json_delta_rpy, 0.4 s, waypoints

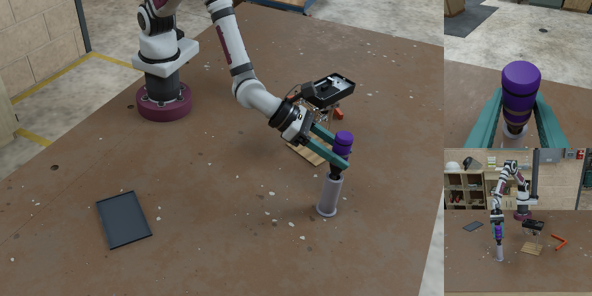R 585 -155 172, 87 15 -47, 17 -99 0, 37. Camera 682 -855 767, -37 66 -66, 87 49 1

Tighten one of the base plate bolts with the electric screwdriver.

{"arm": {"position": {"x": -0.6, "y": -0.4, "z": 83.6}, "rotation": {"roll": 0.0, "pitch": -0.2, "yaw": 0.0}, "grip": 0.34}}
